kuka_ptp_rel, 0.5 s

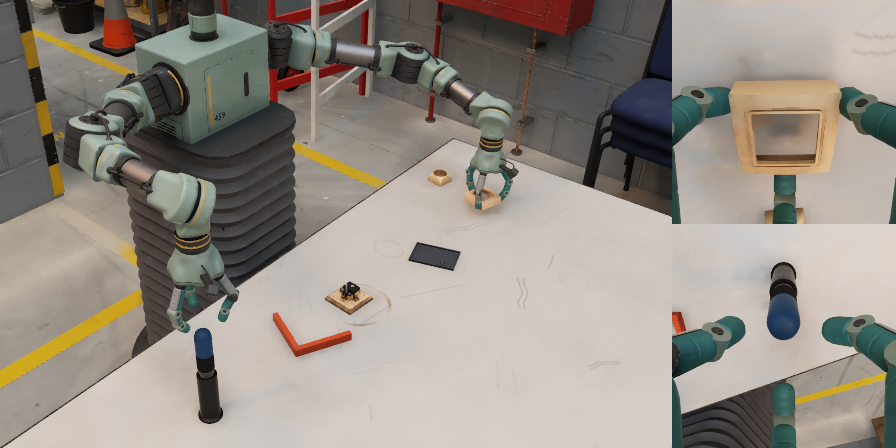R joints 116 55 -121 61 -108 108 -68, 535 -525 256, -1 0 -100, -82 -57 0, 61, tips 0 -39 147, 33 19 146, -33 19 147. L joints 76 49 -90 57 -119 91 -96, 571 464 40, 0 0 -100, 21 -98 0, 73, tips 0 47 146, 40 -22 146, -37 -20 146. Torso joints 342. Base. Camera 1404 -1256 1204, -51 65 -56, 78 62 2

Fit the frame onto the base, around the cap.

R: PTP_REL {A1 -0.03, A2 -0.02, A3 0.00, A4 -0.05, A5 0.02, A6 -0.01, A7 -0.03}
R: GRIP(61.4)
L: PTP_REL {A1 5.37, A2 1.16, A3 -1.75, A4 12.11, A5 -2.42, A6 5.34, A7 3.97}
L: GRIP(58.2)
